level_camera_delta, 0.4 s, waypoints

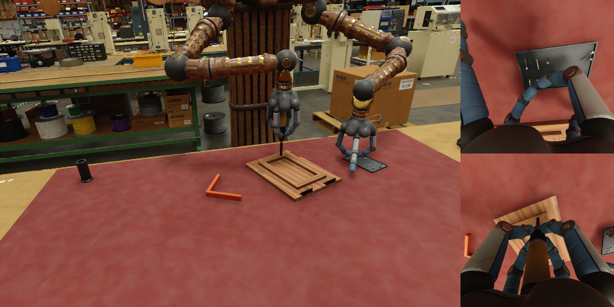R 191 450 1087, -2 100 2, 81 3 -58, 24, tips 0 -22 178, 24 -4 178, 5 21 178, -19 3 178. L 494 569 1064, 0 100 1, 92 1 -40, 9, tips 0 14 163, 146 0 157, 0 -14 163, -143 0 160. Base. Camera 589, -2 44 90, 100 5 0

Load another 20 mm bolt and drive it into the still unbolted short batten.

R500507500500500500485t500527483i462506474m493464475r536493474 L500518499499501500499t500500500m500500500r496500496 B500500500
